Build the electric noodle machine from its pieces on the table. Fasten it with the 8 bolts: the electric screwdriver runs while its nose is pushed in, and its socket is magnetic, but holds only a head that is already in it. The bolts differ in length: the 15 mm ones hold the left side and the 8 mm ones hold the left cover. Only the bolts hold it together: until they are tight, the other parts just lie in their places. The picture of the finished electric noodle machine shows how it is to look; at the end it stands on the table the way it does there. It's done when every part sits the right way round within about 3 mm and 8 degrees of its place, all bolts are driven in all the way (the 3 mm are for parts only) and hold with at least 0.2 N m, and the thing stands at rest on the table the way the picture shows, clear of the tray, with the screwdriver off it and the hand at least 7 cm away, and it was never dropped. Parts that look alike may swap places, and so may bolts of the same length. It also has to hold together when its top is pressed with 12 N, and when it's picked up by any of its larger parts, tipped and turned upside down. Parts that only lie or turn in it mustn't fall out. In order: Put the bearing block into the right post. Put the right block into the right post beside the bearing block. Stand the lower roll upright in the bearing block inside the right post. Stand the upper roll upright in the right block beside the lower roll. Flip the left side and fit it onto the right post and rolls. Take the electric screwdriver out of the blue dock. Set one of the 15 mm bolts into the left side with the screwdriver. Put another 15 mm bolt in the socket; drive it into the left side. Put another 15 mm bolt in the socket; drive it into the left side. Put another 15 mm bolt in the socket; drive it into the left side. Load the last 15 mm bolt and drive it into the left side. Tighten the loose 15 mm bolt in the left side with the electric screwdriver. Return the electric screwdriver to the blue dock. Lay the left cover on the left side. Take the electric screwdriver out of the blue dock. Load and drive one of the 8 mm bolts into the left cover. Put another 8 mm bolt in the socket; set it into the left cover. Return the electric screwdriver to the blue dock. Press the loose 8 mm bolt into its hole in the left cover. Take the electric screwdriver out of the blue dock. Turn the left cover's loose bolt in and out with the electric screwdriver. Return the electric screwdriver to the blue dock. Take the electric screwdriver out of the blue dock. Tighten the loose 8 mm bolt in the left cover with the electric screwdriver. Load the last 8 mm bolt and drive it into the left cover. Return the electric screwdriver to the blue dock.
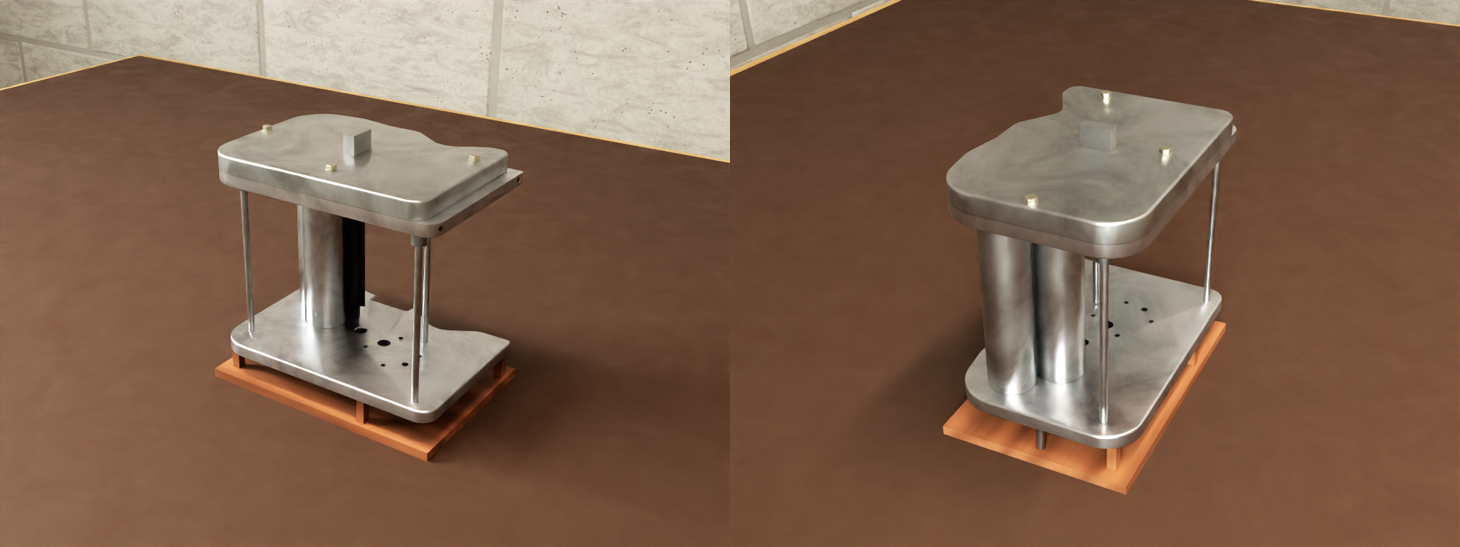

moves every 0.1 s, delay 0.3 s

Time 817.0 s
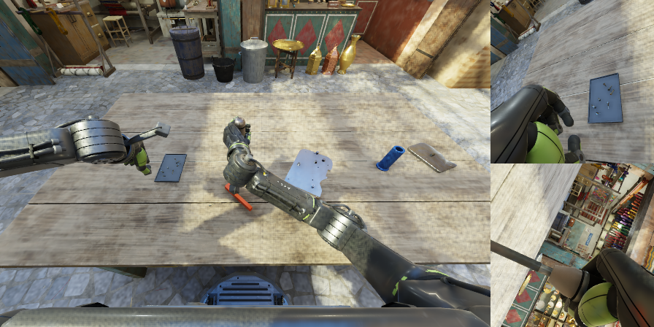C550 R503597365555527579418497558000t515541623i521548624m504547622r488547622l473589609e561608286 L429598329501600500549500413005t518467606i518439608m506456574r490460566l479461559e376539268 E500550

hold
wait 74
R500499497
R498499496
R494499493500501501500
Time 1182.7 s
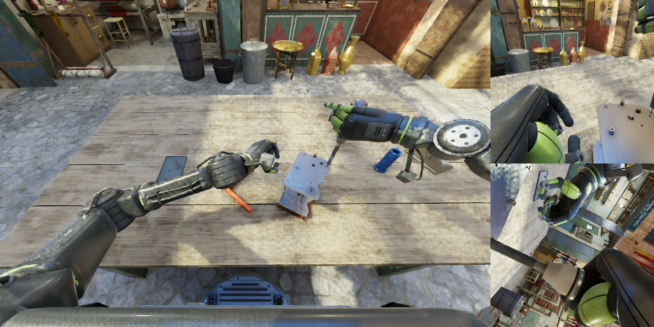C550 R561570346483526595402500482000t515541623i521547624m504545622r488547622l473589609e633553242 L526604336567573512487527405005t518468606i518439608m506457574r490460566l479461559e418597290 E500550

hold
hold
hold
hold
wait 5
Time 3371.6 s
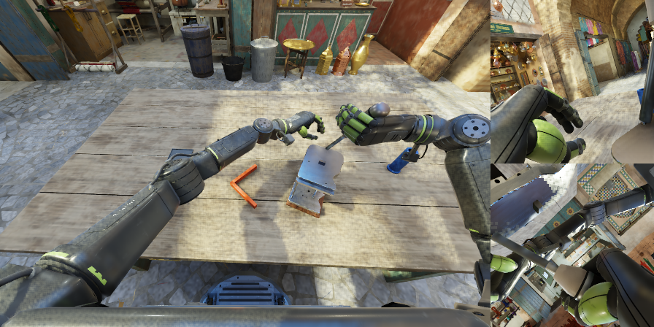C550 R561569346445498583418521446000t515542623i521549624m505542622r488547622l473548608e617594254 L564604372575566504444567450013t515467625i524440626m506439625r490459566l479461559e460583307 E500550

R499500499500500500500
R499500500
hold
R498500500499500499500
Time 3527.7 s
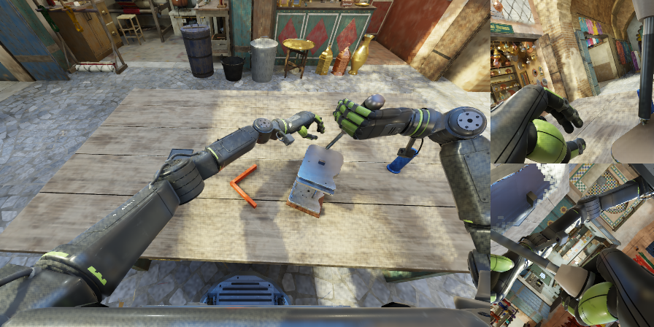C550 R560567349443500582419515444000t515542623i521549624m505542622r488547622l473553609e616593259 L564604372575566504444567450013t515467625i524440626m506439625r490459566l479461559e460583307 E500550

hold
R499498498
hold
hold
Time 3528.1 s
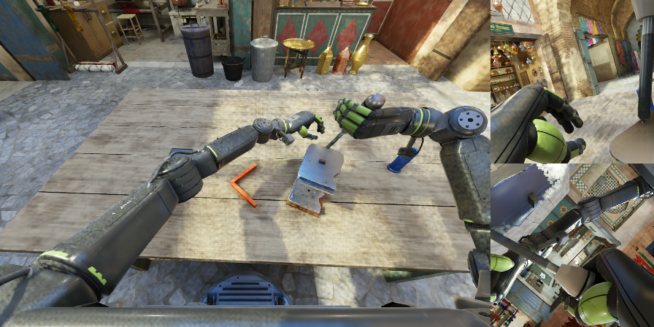C550 R560567349443500582419515444000t515542623i521549624m505542622r488547622l473553609e616593259 L564604372575566504444567450013t515467625i524440626m506439625r490459566l479461559e460582307 E500550

Rl499500500
hold
hold
Rl501500500
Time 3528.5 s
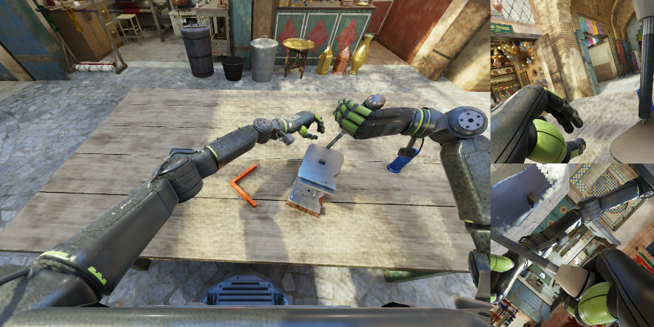C550 R560567349443500582419515444000t515542623i521549624m505542622r488547622l473553609e616593259 L564604372575566504444567450013t515467625i524440626m506439625r490459566l479461559e460582307 E500550

hold
R498499499
hold
R499500499
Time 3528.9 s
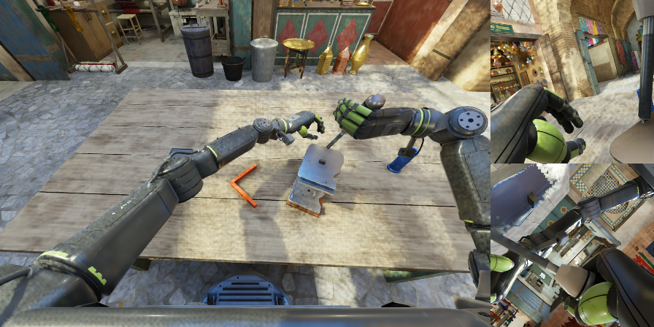C550 R560567349443500582419515444000t515542623i521549624m505542622r488547622l472553609e616593259 L564604372575566504444567450013t515467625i524440626m506439625r490459566l479461559e460582307 E500550

hold
R499500500
hold
hold
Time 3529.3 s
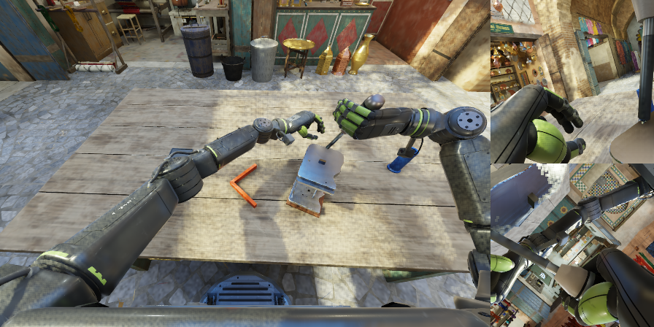C550 R560567349443500582419515444000t515542623i521549624m505542622r488547622l473553609e616593259 L564604372575566504444567450013t515467625i524440626m506439625r490459566l479461559e460582307 E500550

hold
hold
hold
hold
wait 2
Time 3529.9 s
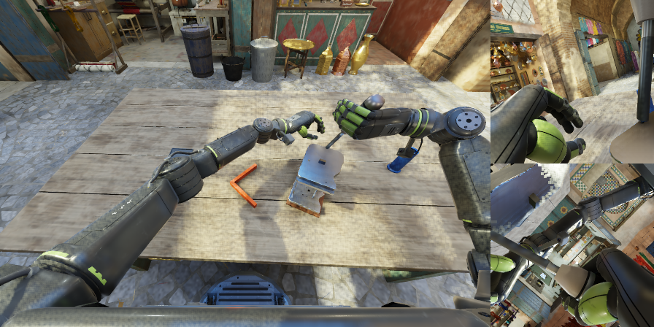C550 R560567349443500582419515444000t515542623i521549624m505542622r488547622l473553609e616593259 L564604372575566504444567450013t515467625i524440626m506439625r490459566l479461559e460582307 E500550

hold
hold
hold
hold
hold
hold
hold
hold
hold
hold
hold
hold
hold
hold
hold
Rl500501500
hold
hold
hold
Rt504524489
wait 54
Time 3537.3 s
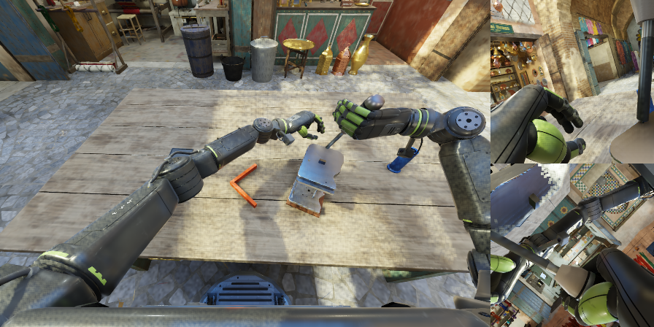C550 R560567349443500582419515444000t515542623i521549624m505542622r488547622l473554609e616593259 L564604372575566504444567450013t515467625i524440626m506439625r490459566l479461559e460582308 E500550

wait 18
R498500499
R498501500
R499502500
hold
R498501502498499500500
R498501504497500499500
R498501505496500499500 L499499500
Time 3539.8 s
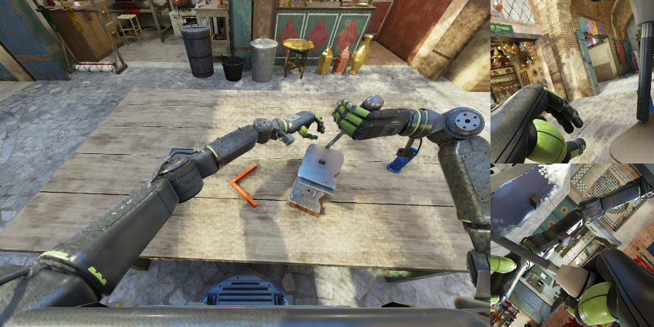C550 R560568349443500582419515444000t515542623i521549624m505542622r488547622l473554609e616593259 L564604372575566504444567450013t515467625i524440626m506439625r490459566l479461559e460582308 E500550

R498500504496500499500e502495504
R498501504497500499500
R498500504497500499500
R498500504496500499500
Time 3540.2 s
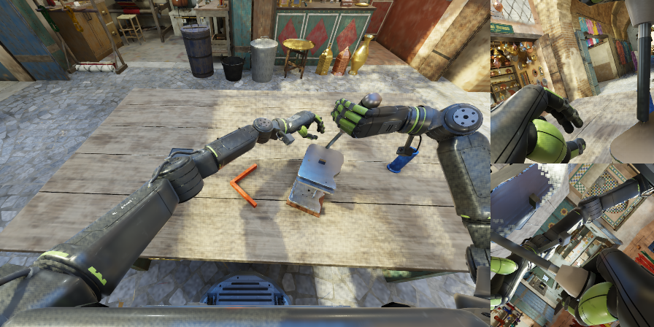C550 R559568351442505582419513442000t515542623i521549624m505542622r488547622l473554609e616592261 L564604372575566504444567450013t515467625i524440626m506439625r490459566l479461559e460582308 E500550

R498500504496500499500
R498501504497500499500
R498501504497500499500
hold
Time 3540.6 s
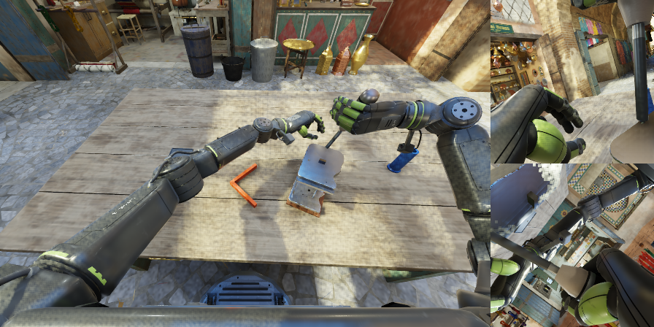C550 R559568353442510581420511442000t515542623i521549624m505542622r488547622l473554609e616589264 L564604372575566504444567450013t515467625i524440626m506439625r490459566l479461559e460582308 E500550

hold
hold
hold
hold
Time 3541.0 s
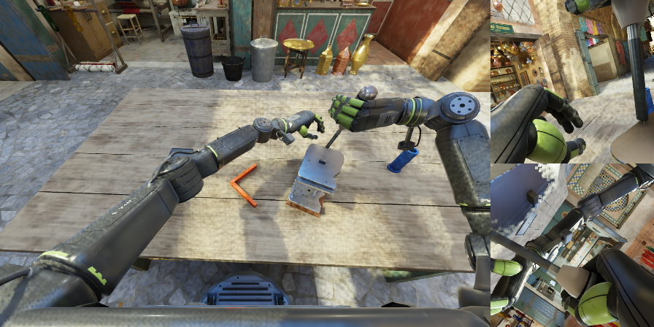C550 R559568354442513581420510441000t515542623i521549624m505542622r488547622l473554609e616588266 L564604372575566504444567450013t515467625i524440626m506439625r490459566l479461559e460582307 E500550

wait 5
R499499499
R499498499
R498497498
Rt505525489
hold
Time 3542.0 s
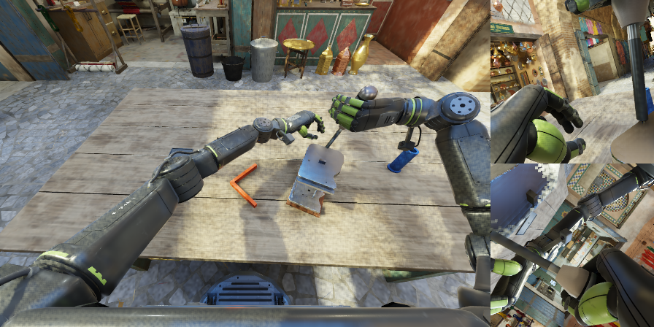C550 R559568354443513581420510441000t515542623i521549624m505542622r488547622l473554609e616588266 L564604372575566504444567450013t515467625i524440626m506439625r490459566l479461559e460582307 E500550

hold
hold
hold
hold
hold
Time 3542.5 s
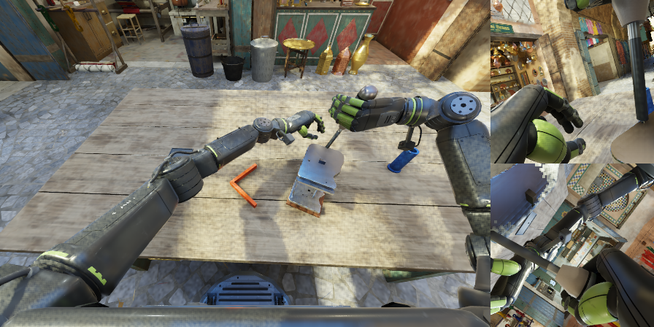C550 R558568354442513581420510441000t515542623i521549624m505542622r488547622l473554609e616588265 L564604372575566504444567450013t515467625i524440626m506439625r490459566l479461559e460582307 E500550

hold
hold
hold
hold
hold
hold
hold
hold
hold
hold
hold
hold
hold
hold
hold
hold
hold
hold
hold
Rt505525488
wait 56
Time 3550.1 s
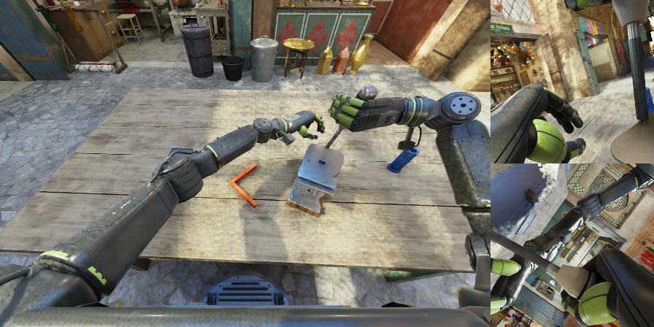C550 R558568354442513581420510441000t515542623i521549624m505542622r488547622l473554609e616588265 L564604372575566504444567450013t515467625i524440626m506439625r490459566l479461559e460582307 E500550

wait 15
R500500499
R500502499
R499503499
R498504500
R497504503498500499500
R497503504496500499500
R497503505495501499500
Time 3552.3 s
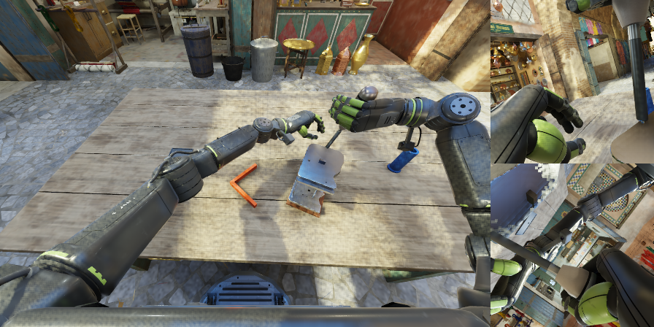C550 R559568354442513581420510441000t515542623i521549624m505542622r488547622l473554609e616589265 L564604372575566504444567450013t515467625i524440626m506439625r490459566l479461559e460582307 E500550

R497502504495501499500
R498502504495500498500
R498501504495500498500
R498501504495500499500
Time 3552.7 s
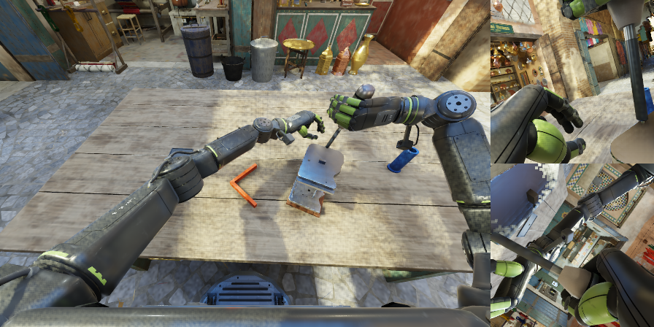C550 R558569356443517580420508441000t515542623i521549624m505542622r488547622l473554609e615588267 L564604372575566504444567450013t515467625i524440626m506439625r490459566l479461559e460582308 E500550

R498502503496500499500
hold
R499501500499501500500
hold
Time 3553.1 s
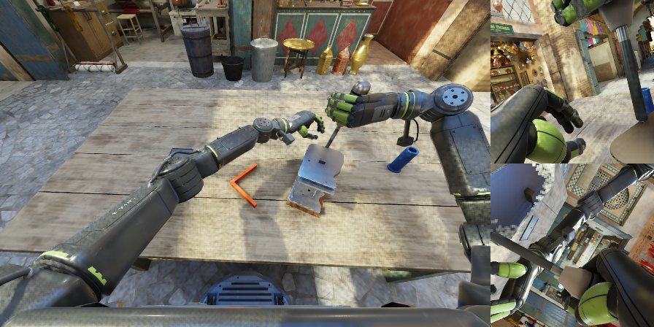C550 R558570357443523579420505440000t515542623i521549624m505542622r488547622l473554609e614586271 L564604372575566504444567450013t515467625i524440626m506439625r490459566l479461559e460582307 E500550

hold
hold
hold
hold
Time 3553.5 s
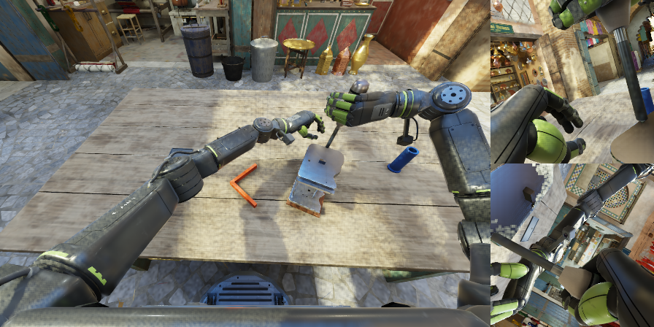C550 R558570358443525579420504441000t515542623i521549624m505542622r488547622l473554609e614586271 L564604372575566504444567450013t515467625i524440626m506439625r490459566l479461559e460582307 E500550

hold
hold
R499500499
R498498499
R498497499
R498497499
R499497499
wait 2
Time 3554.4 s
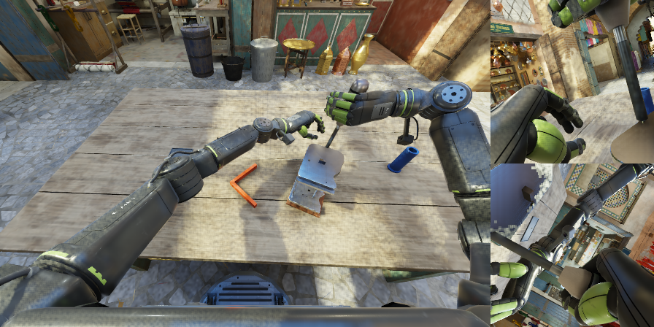C550 R557570358444525579420504441000t515542623i521549624m505542622r488547622l473554609e614585272 L564604372575566504444567450013t515467625i524440626m506439625r490459566l479461559e460582307 E500550

hold
hold
hold
hold
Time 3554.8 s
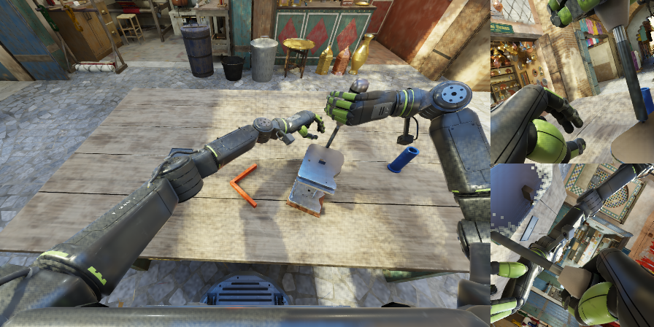C550 R561568359442525578420504440000t515542623i521549624m505542622r488547622l473554609e618584273 L567602372575566505445567450013t515467625i524440626m506439625r490459566l479461559e464581306 E500550

hold
R499497499499500499500
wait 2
R499497498
hold
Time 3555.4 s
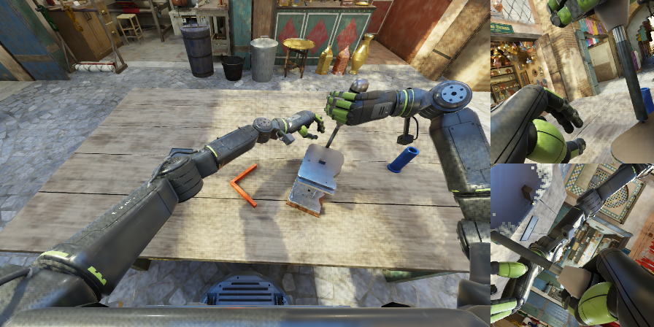C550 R561568359442525578420504440000t515542623i521549624m505542622r488547622l473554609e618584273 L567602372575566505445567450013t515467625i524440626m506439625r490459566l479461559e464581306 E500550

hold
hold
hold
hold
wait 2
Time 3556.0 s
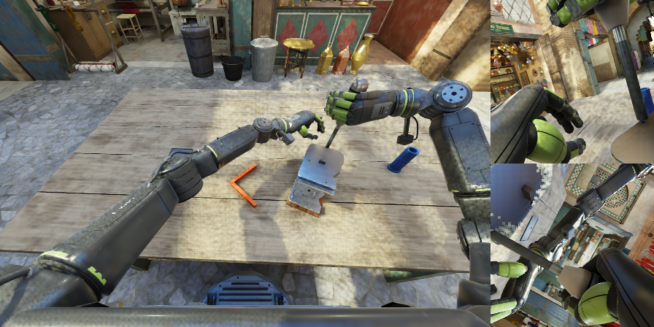C550 R561568359442525578420504440000t515542623i521549624m505542622r488547622l473554609e618584273 L567602372575566505445567450013t515467625i524440626m506439625r490459566l479461559e464581306 E500550

hold
hold
hold
hold
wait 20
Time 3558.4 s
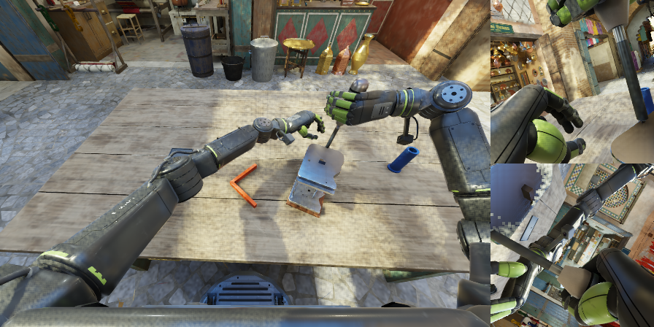C550 R561568359442525578420504440000t515542623i521549624m505542622r488547622l473554609e618584272 L567602372575566505445567450013t515467625i524440626m506439625r490459566l479461559e464581306 E500550

hold
hold
hold
hold
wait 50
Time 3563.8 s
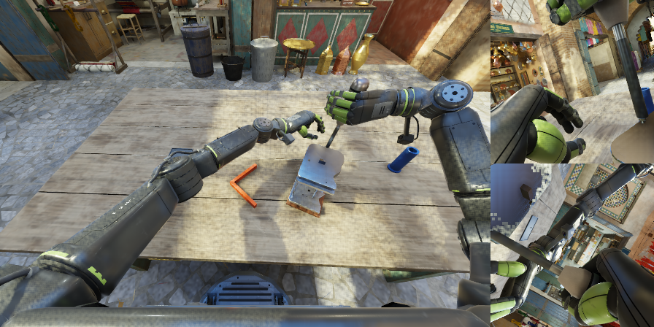C550 R561567359442525578420504440000t515542623i521549624m505542622r488547622l473554609e618584273 L567602372575566505445567450013t515467625i524440626m506439625r490459566l479461559e464581306 E500550

hold
Re501497499
R499497498 L499497498
R499497498
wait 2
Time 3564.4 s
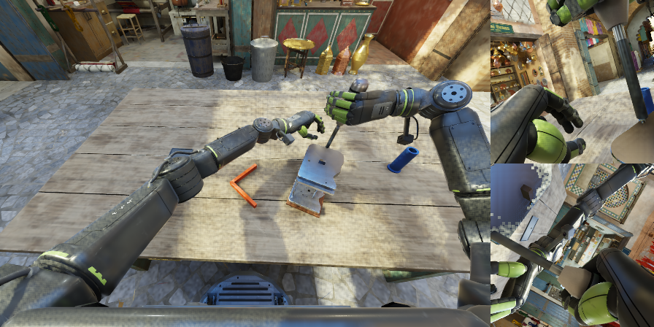C550 R561568359443525578420504440000t515542623i521549624m505542622r488547622l473554609e619584273 L567603372575566505445567450013t515467625i524440626m506439625r490459566l479461559e464581306 E500550

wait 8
R499497499 L498497498
hold
L499497499
hold
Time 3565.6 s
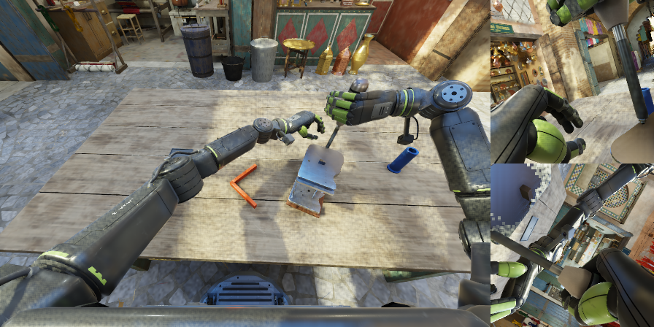C550 R561568359443525578420504440000t515542623i521549624m505542622r488547622l473554609e619583272 L567603372575566505445567450013t515467625i524440626m506439625r490459566l479461559e464581306 E500550

hold
hold
hold
hold
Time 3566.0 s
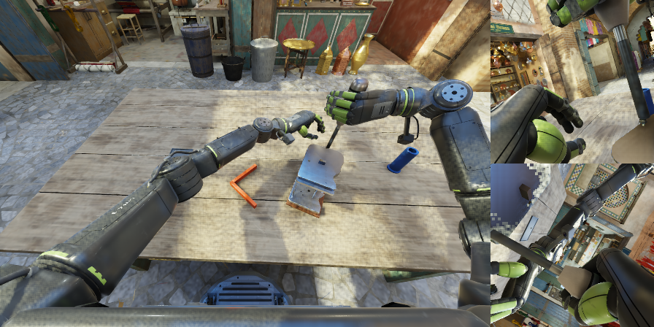C550 R557569358444526578420504441000t515542623i521549624m505542622r488547622l473554609e614585271 L564604372575566504444567450013t515467625i524440626m506439625r490459566l479461559e460582307 E500550

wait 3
R499497498
L498497498
R499496498
hold
L499498499
Rt506525489
hold
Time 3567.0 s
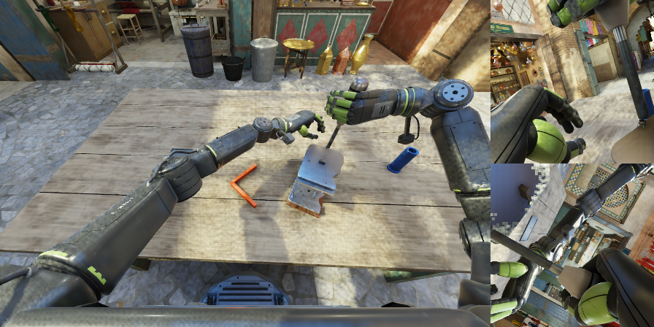C550 R561567358443526578420504440000t515542623i521549624m505542622r488547622l473554609e619583273 L567602372575566505445567450013t515467625i524440626m506439625r490459566l479461559e463581307 E500550

hold
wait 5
R499497499e500497500
L499497499
hold
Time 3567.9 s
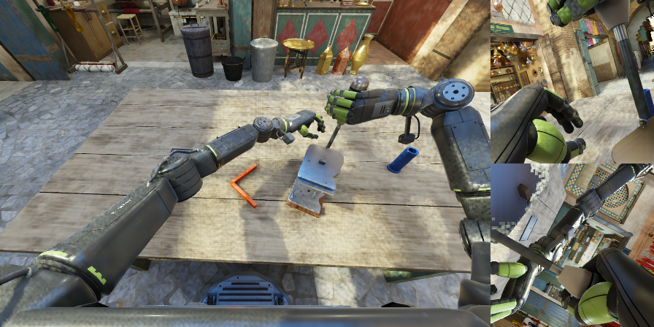C550 R561567358443526578420504440000t515542623i521549624m505542622r488547622l473554609e619583273 L567602372575566505445567450013t515467625i524440626m506439625r490459566l479461559e463580307 E500550

L499498498
hold
hold
hold
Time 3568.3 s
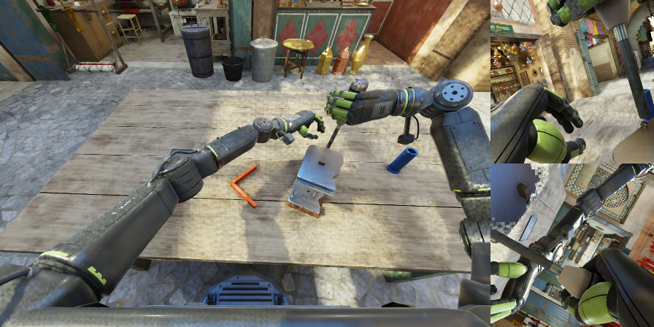C550 R561568359443526578420504440000t515542623i521549624m505542622r488547622l473554609e619583273 L567602372575566505445567450013t515467625i524440626m506439625r490459566l479461559e464581306 E500550

hold
hold
hold
hold
hold
hold
hold
hold
hold
hold
hold
hold
hold
hold
hold
hold
hold
hold
hold
Rt505525488
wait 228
R499497499
R499495499
R499489499
R499483499
R504481499500501500500
R511483500500503500500
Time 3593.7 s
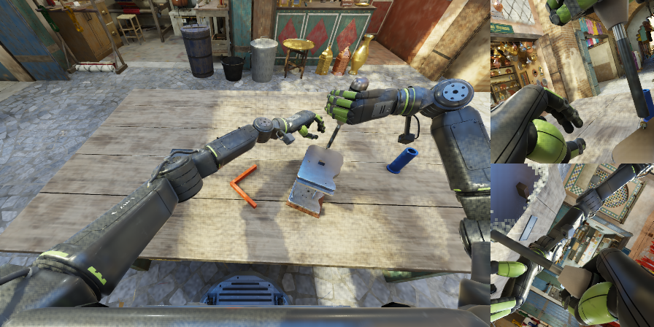C550 R561567359443526578420504440000t515542623i521549624m505542622r488547622l473554609e619583273 L567602372575566505445567450013t515467625i524440626m506439625r490459566l479461559e464581307 E500550

R523489501500506499500e508491492
R532496503500509499500
R539502504500511499500
R543505505499513499500
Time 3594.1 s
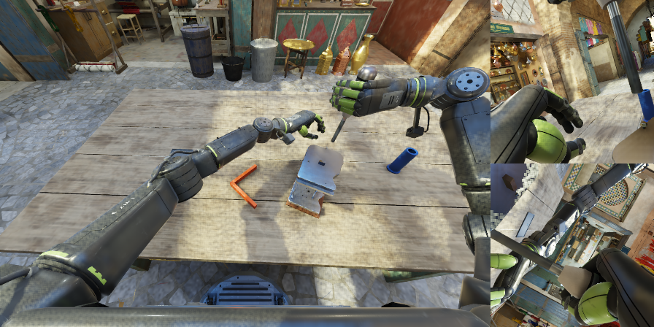C550 R563561359444525579419504441000t515542623i521549624m505542622r488547622l473554609e619580274 L567602372575566505445567450013t515467625i524440626m506439625r490459566l479461559e464581306 E500550

R545507505499513499500e511495481
R545509505500513500500
R546509504500513499500
R547507503499513499500
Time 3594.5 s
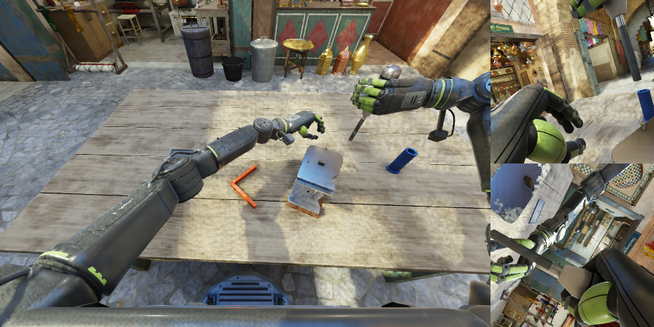C550 R577563361458526587410505456000t515542623i521549624m505542622r488547622l473554609e619580266 L564604372575566504444567450013t515467625i524440626m506439625r490459566l479461559e460582307 E500550

R547506503499513499500e506494487
R545507503499513499500
R546506504500513499500
R546507506500514499500
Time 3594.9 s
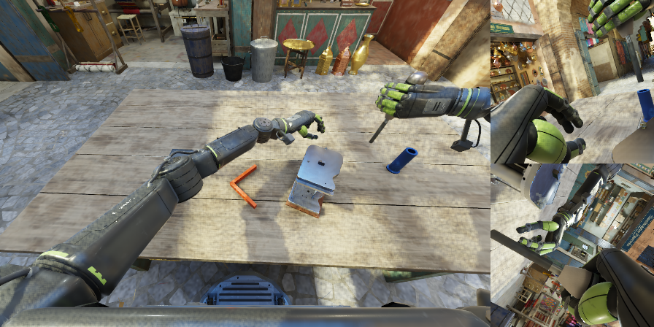C550 R598567364475526593404505473000t515542623i521549624m505542622r488547622l473554609e623578259 L564604372575566504444567450013t515467625i524440626m506439625r490459566l479461559e459582307 E500550

R544506505499514499500e502495498
R543506502499513499500
R543506503500513499500
R544508506500513500500
